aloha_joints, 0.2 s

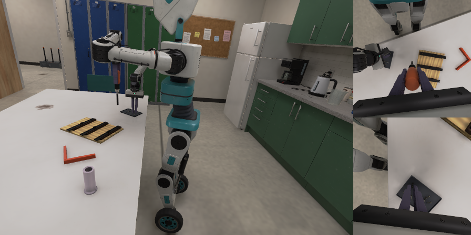R joints 85 30 -120 108 -106 61 -17, 373 -123 31, 0 0 -100, 98 18 0, 10. L joints 94 24 -79 101 96 -101 84, 418 64 296, -1 0 -100, -9 100 0, 35. Torso joints 407. Base. Camera -101 1124 578, 11 -91 -40, -98 -16 11
[1.636, 0.415, -1.384, 1.767, 1.677, -1.768, 1.461, 0.28, 1.484, 0.519, -2.087, 1.890, -1.844, 1.073, -0.293, 0.08, 0.407, 0.000, 0.000, 0.000]

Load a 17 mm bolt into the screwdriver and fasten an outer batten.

[1.637, 0.409, -1.382, 1.768, 1.678, -1.767, 1.467, 0.20, 1.478, 0.517, -2.088, 1.885, -1.848, 1.070, -0.287, 0.08, 0.407, 0.000, 0.000, 0.001]
